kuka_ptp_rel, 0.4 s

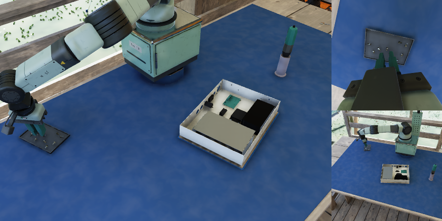R joints 55 81 -57 77 -120 -64 -70, 28 -573 46, -12 14 -98, 75 67 0, 15. Camera 876 -760 830, -55 49 -68, 67 74 0

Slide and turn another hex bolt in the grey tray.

PTP_REL {A1 3.77, A2 -4.75, A3 4.96, A4 7.34, A5 5.12, A6 8.57, A7 -22.47}
GRIP(12.2)
